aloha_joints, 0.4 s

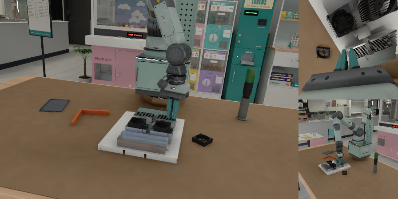R joints 7 49 30 122 -62 25 -91, 377 93 86, 1 0 -100, -26 -97 0, 11. Camera 1210 152 428, -93 -17 -33, -20 98 7
[0.117, 0.861, 0.526, 2.129, -1.088, 0.444, -1.594, 0.12]

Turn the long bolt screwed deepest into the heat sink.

[-0.032, 0.811, 0.346, 2.127, -0.845, 0.339, -0.936, 0.12]
